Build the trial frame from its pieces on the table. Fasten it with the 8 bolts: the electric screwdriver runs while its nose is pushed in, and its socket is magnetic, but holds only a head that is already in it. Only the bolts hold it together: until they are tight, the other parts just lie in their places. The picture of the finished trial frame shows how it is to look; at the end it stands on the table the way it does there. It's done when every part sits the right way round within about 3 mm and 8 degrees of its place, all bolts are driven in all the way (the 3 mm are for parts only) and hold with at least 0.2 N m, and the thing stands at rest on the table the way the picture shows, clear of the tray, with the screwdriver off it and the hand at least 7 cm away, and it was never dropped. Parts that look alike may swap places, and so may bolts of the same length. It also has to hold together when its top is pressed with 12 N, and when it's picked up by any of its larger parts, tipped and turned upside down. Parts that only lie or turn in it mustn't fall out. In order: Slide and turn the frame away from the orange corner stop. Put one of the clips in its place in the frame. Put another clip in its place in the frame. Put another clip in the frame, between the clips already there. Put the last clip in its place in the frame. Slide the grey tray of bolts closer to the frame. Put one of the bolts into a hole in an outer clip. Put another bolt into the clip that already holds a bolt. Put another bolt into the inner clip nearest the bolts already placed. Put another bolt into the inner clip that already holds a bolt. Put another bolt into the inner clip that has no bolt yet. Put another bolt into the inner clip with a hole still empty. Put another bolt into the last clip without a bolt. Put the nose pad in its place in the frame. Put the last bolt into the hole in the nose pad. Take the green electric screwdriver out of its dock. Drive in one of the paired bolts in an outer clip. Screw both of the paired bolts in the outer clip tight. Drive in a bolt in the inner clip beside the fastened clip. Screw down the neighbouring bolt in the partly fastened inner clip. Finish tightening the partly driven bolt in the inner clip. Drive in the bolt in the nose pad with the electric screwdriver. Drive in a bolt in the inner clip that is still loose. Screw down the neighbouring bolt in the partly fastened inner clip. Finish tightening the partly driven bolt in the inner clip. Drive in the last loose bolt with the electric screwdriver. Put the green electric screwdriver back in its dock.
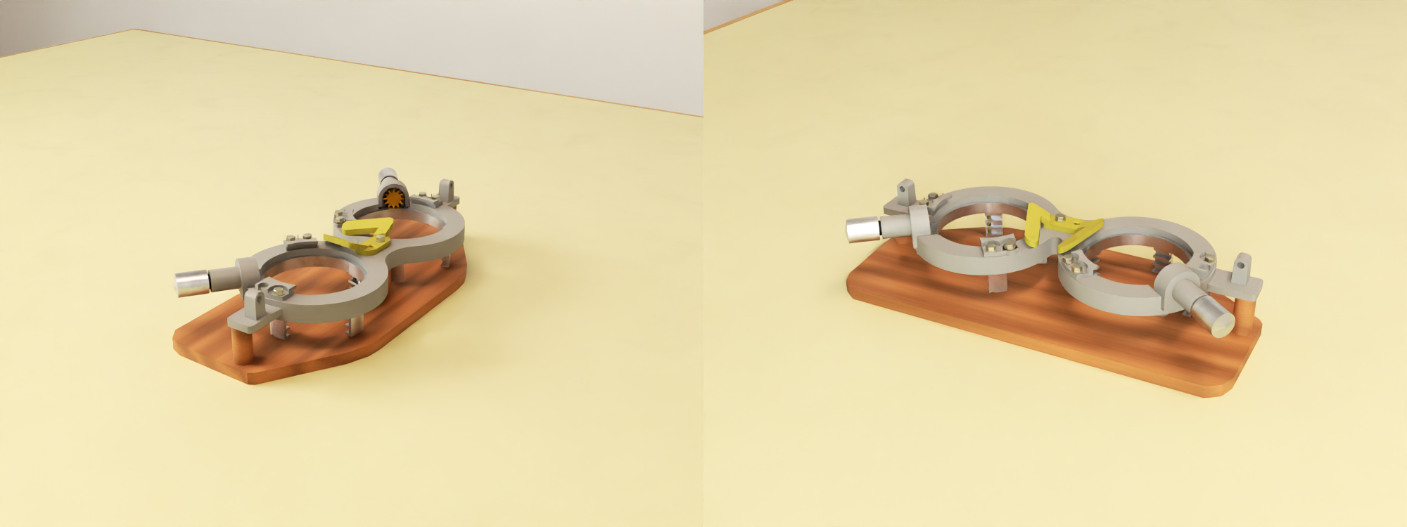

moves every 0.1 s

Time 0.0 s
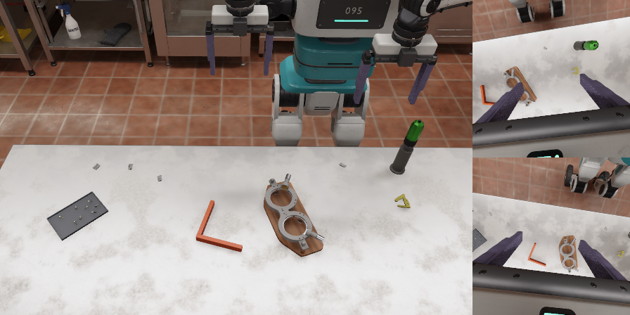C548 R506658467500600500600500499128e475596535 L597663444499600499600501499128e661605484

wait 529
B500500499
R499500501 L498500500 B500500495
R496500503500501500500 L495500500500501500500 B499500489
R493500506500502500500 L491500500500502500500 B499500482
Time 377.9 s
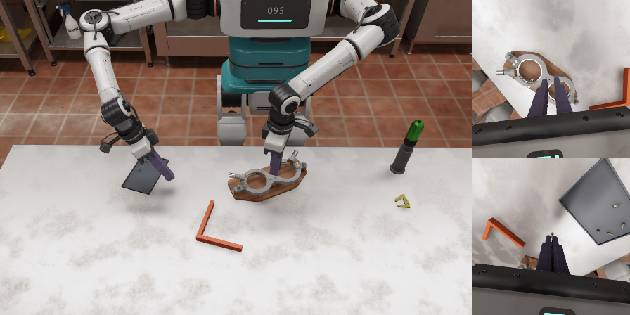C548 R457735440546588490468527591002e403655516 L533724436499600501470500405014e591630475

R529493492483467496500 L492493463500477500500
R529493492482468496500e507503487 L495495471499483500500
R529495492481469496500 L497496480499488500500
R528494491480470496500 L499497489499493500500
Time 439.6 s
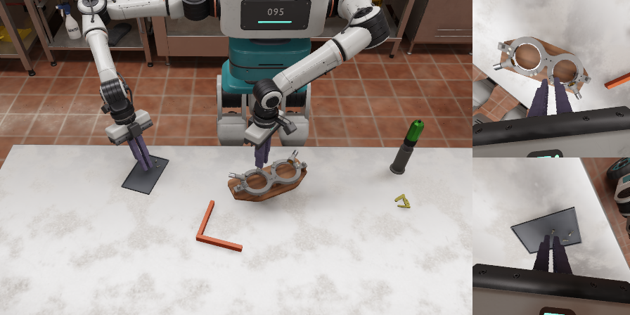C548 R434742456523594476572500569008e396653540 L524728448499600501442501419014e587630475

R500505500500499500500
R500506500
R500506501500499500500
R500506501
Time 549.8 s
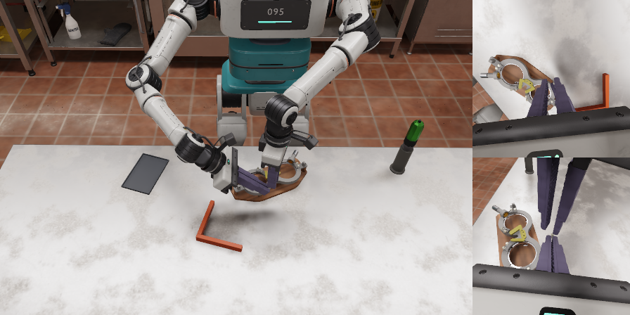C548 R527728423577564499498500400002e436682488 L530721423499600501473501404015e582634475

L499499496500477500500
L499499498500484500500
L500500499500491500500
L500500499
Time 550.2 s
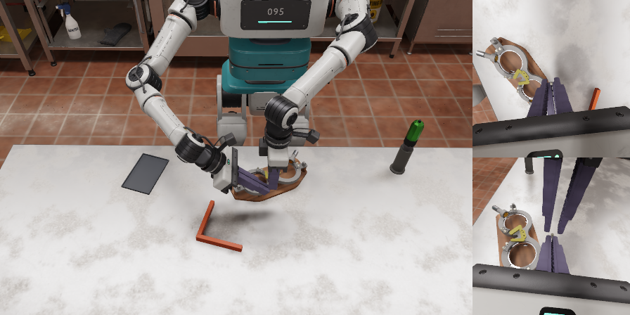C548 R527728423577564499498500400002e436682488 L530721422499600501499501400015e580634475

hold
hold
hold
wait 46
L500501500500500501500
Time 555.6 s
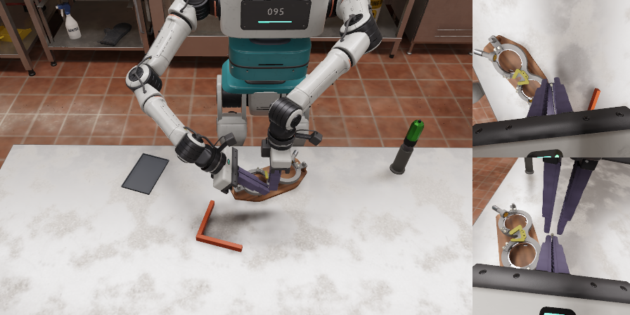C548 R527728423577564499498500400002e436682488 L530722422495600501500501400015e583634474

L500505500
L500504500500500501500
L500502500
hold
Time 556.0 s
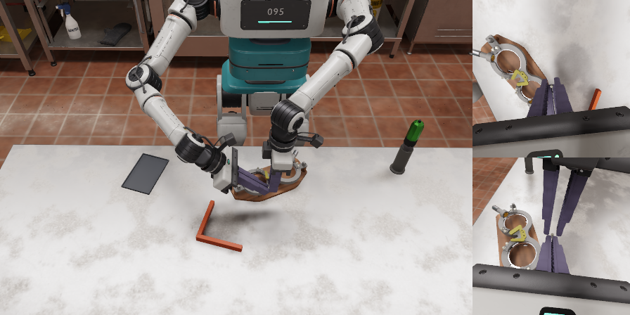C548 R527728423577564499498500400002e436682488 L530724423494600501500500400015e584635474

hold
L500500500500500500497
hold
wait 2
L500500500500500500497
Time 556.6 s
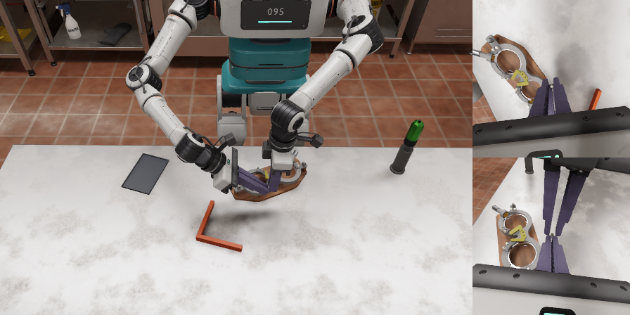C548 R527728423577564499498500400002e436682488 L530724423494600501500500400012e584635474

hold
L500500500500500500497
hold
hold
hold
hold
L500500500500500500507
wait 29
R500500500500500500515
R500500500500500500507
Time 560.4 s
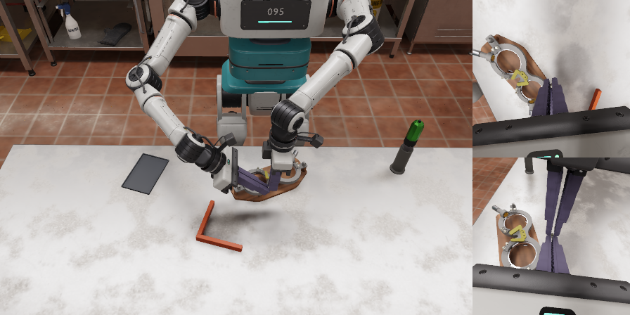C548 R527728423577564499498500400002e436682488 L530724423494600500500500400006e584635474

hold
hold
hold
R497500500
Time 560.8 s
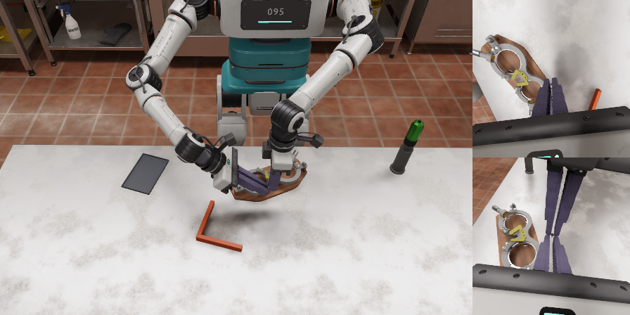C548 R526728423577564499498500400008e436682488 L530724423494600501500500400006e584635474

R494500500 L500499500
R487499501 L500498501500503500500
R480498502 L501498503500507500500
R472495507 L502499506499513499500
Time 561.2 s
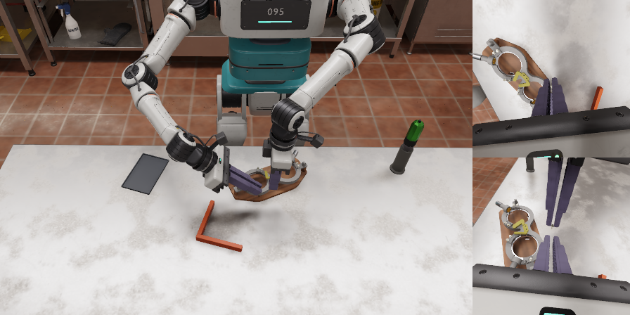C548 R519727423577564499498500400008e433681490 L531723423494600501492500400006e585635474

R467493514 L502500509499521499500
R464492522 L502501511499528499500
R463493529 L504503513499532499500
R465496530e467489529 L504504514499535499500
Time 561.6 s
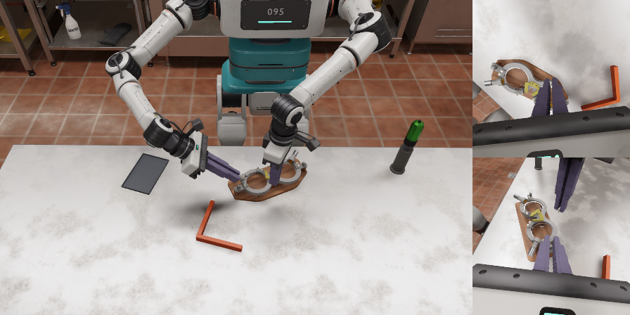C548 R504724434577564498498500400008e420679500 L532724429496600501450499413006e589633474

R469499527 L504503515499536499500
R477501521 L504503515500535499500
R485503514 L504504515500535499500
R492502507 L504506514500534499500
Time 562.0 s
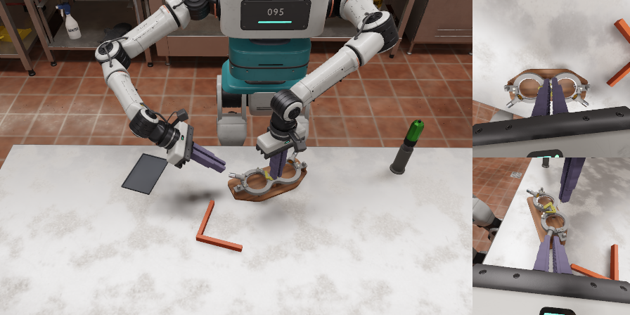C548 R494725442577564498498500400008e411676510 L533726435498600501412499452006e593633474

R497501503 L503507512500531499500
L503508510500524499500
L503509507500517499500
L501509504500510500500
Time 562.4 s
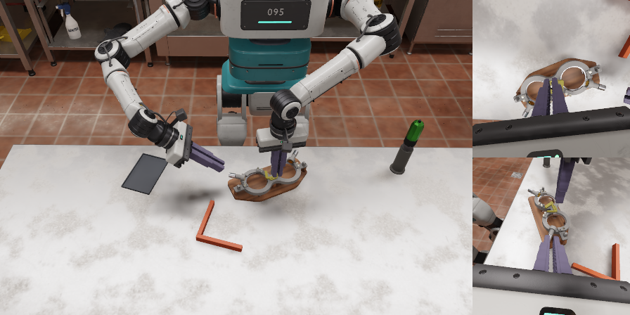C548 R494725442577564499498500400008e410675511 L534729439500600501401500483006e595634474

L500508502500504500500
L500505501
L500502500
hold
hold
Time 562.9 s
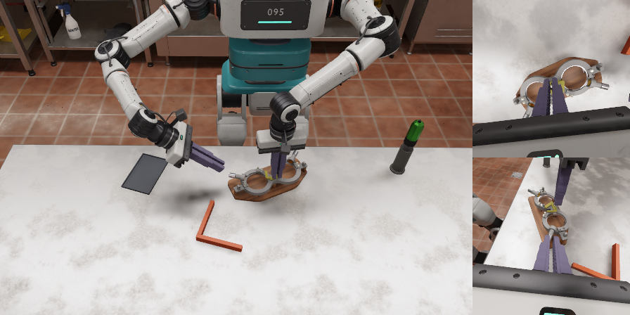C548 R494725442577564499498500400008e410675511 L534731439500600501401500485006e595636473

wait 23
L500500500500501500500
L500501500
L500503500
L500504500500502500500
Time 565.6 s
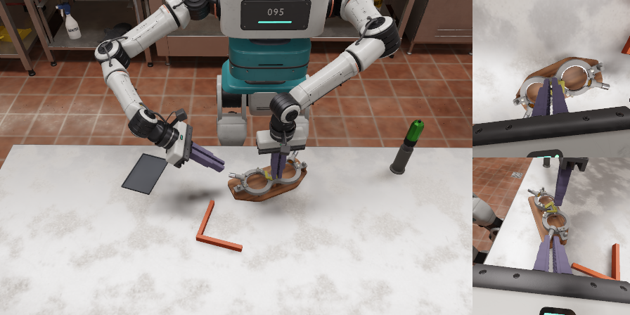C548 R494725442577564499498500400008e410676511 L534732439500600501401500486006e595636473

L501503500500504500500
L500502500500505500500
L500502500500507500500
L499502500499509500500
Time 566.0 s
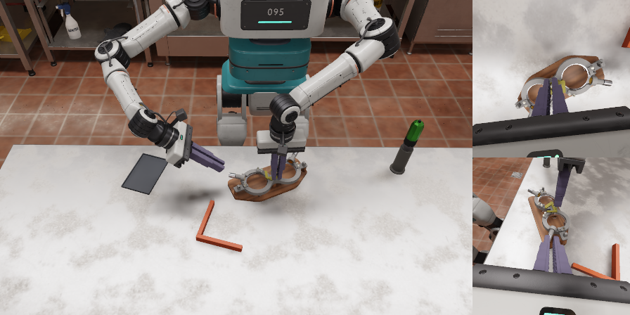C548 R494725442577564499498500400008e410675511 L534733439500600501400501495006e595637473

L499502500499510500500
L499502500500509500500
L499502500500507500500
L499502500500505500500
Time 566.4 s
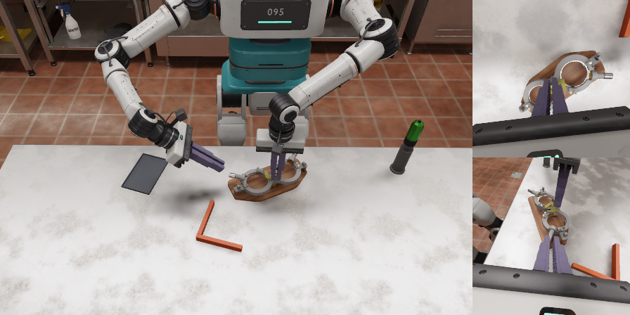C548 R494725442577564499498500400008e410675511 L534733439501600500400501508006e595637473

L499502500500504500500
hold
hold
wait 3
L500501500500499501500
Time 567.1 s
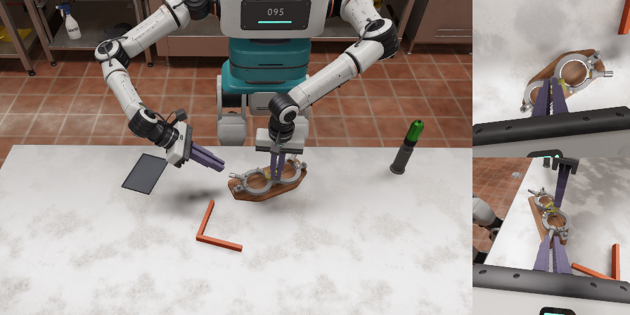C548 R494725442577564499498500400008e410676511 L534733439501600500401501511006e595638473

L500501500500495501500e499496501
L501501500500491500500
L501501500500487500500
L500500501500486500500
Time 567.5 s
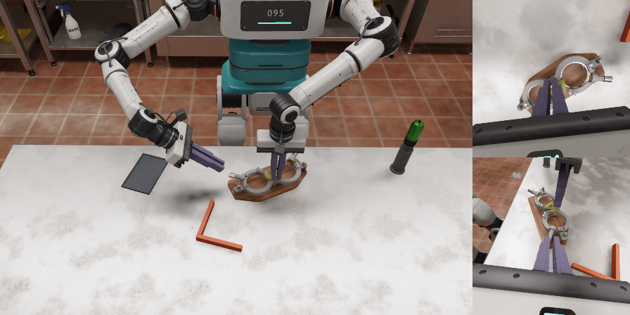C548 R494725442577564499498500400008e410676511 L534733439500600500400500498006e595636473

L500500501500491500500
L499500500500499500500
L500500499500505500500
L500501499500508500500
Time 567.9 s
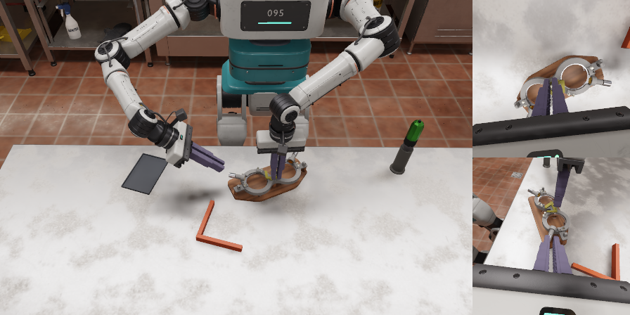C548 R494725442577564499498500400008e410676511 L534733439500600500400500494006e595636474

L499501500500510500500
L499501500500510500500
L500500500500508500500
L500500500500505500500
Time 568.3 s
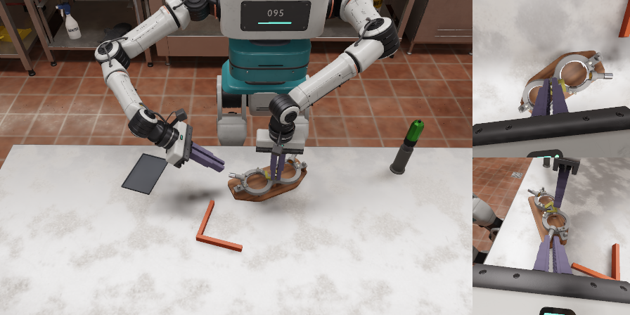C548 R494725442577564499498500400008e410676511 L534733439500600500400500508006e595637473

hold
L500500500500501500500
hold
hold
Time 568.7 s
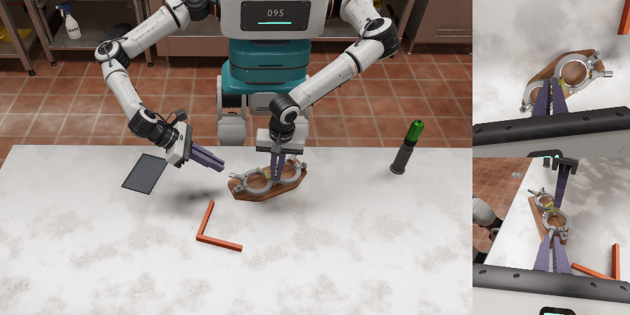C548 R494725442577564499498500400008e410676511 L534733439500600500401500510006e595637473

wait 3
L500501500
L500502500
L500503499
hold
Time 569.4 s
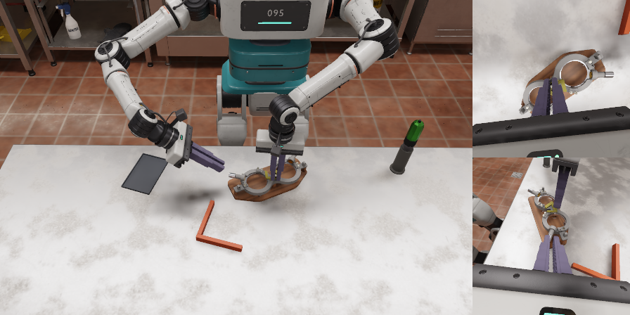C548 R494725442577564499498500400008e410676511 L534734439500600500401500510006e595637473

L501502500
hold
hold
hold
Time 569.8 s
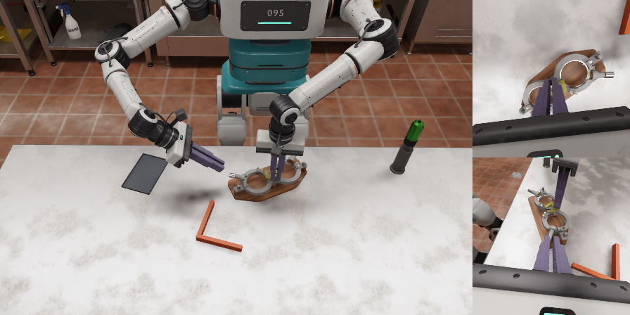C548 R494725442577564499498500400008e410676511 L534734439500600500401500510006e595638473

hold
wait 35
L500501500500500499515
L500501500500500499504
hold
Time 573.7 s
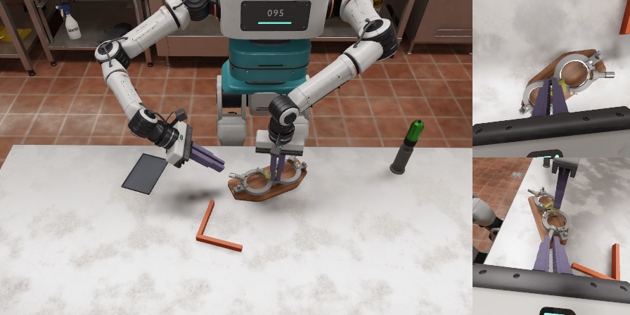C548 R494725442577564499498500400008e410676511 L534734439501600500401501510006e594638473

hold
hold
L500500500500500500497
L500499500
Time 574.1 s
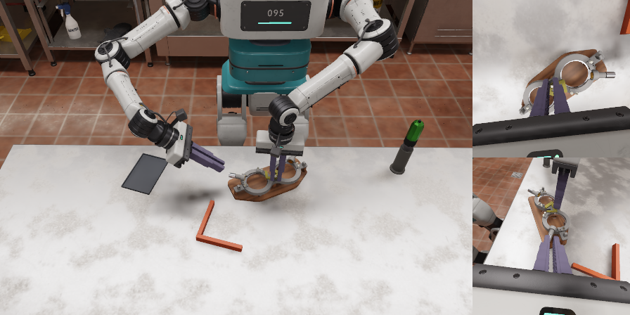C548 R494725442577564499498500400008e410676511 L534734439501600500401501510009e594638473

L500498500
L500496500
L500493501500500500497
L503489501500501500540
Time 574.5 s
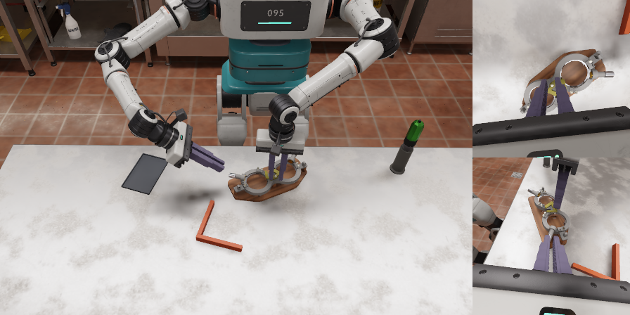C548 R494725442577564499498500400008e410676511 L534733439501600500401501510018e595637473

L510484502500502500540
L519480504500504500540
L530479506500507500540
L539480507500509500538
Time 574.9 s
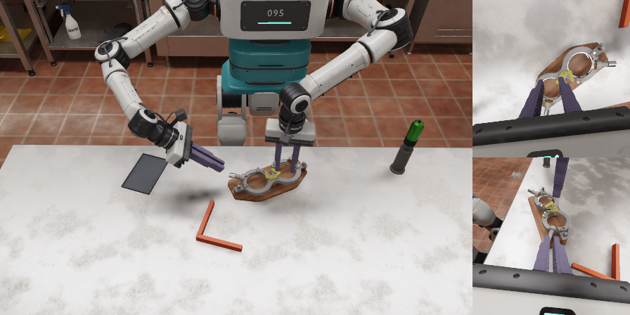C548 R494725442577564499498500400008e410676511 L542725441501600500401501517044e604631475

L545481508501510500500
L548481509501511500500
L549482510501511500500
L549483511501511499500e541490522
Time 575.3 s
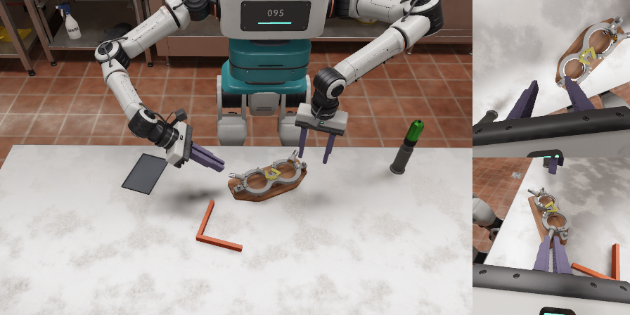C548 R494725442577564499498500400008e410676511 L563716445500600499405500532060e624626483

L549483510501512499500
L548482510501512499500
L549482510501511499500
L549482510501511499500
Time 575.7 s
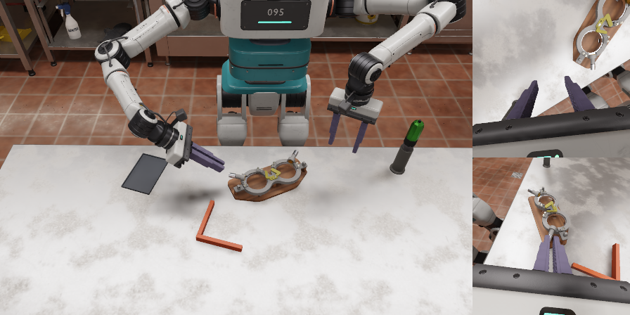C548 R494725442577564499498500400008e410676511 L584708449501600500413501549060e642624495

L550482511501511499500e531500532
L551482511501511499500
L550482511501511499500
L549483511501511499500
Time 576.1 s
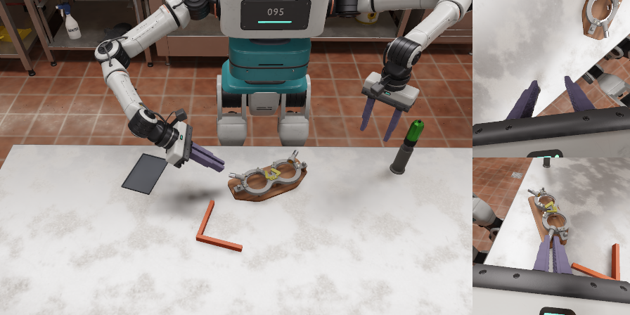C548 R494725442577564499498500400008e410675511 L606700454501600500422501563060e656626510

L549482510501511499500
L549481509501511499500
L544483508501510499500e512506524
L537487507501508499500
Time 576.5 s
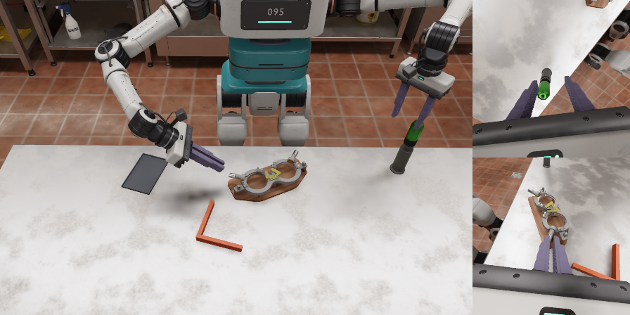C548 R494725442577564499498500400008e410675511 L627693458501600500434501575060e664630523

L527490504501505499500
L517493502501503499500
L508496500500502499500
hold
